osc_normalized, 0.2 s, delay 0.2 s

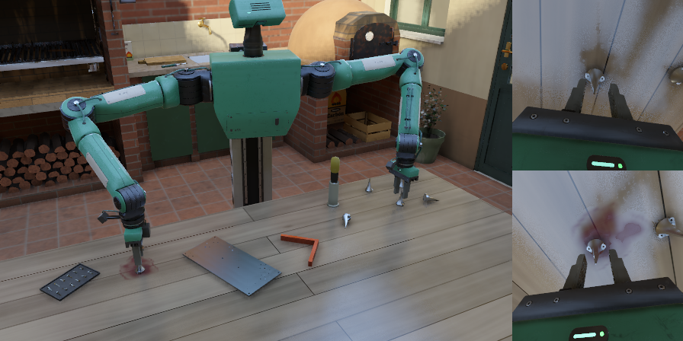R 523 -436 813, 0 0 -100, -100 0 0, 36. L 253 546 810, 0 -1 -100, -95 -32 0, 37. Base. Camera 1727 -216 1637, -90 12 -42, 14 99 -2

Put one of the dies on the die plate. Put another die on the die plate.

[0.005, -0.008, -0.015, 0.000, 0.000, 0.000, 0.59, 0.024, 0.004, 0.001, 0.000, 0.000, 0.000, 0.66, 0.000, 0.000, 0.000]
